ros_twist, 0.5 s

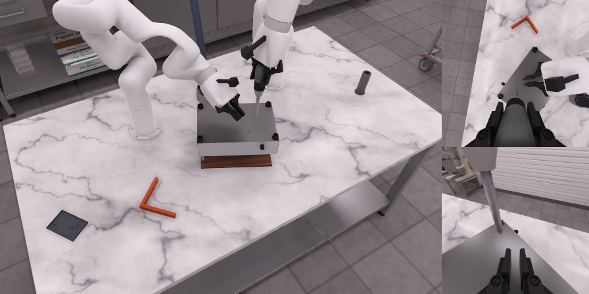R 370 -72 236, 79 31 -54, 37 -93 1, 13. L 419 -23 409, 5 -29 -96, -99 -16 0, 36. Camera 1110 -552 1049, -58 33 -75, 49 87 0

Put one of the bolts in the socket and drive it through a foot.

right_twist: {linear: {x: 0.004, y: -0.055, z: 0.028}, angular: {x: -0.05, y: 0.12, z: 0.05}}
right_gripper: {position: 0.013}
left_twist: {linear: {x: 0.092, y: 0.080, z: -0.059}, angular: {x: 0.00, y: 0.00, z: 0.00}}
left_gripper: {position: 0.026}
